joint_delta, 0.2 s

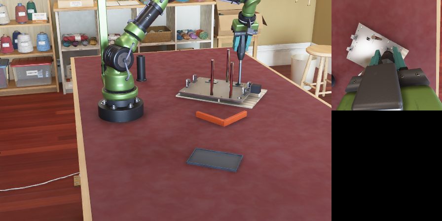R joints -23 41 -31 66 -108 -96 110, 521 141 190, 1 38 -92, 100 -2 0, 37. Camera -162 -1522 617, 20 91 -37, 98 -22 -1

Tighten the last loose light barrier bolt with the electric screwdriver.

R499499499502498502498484
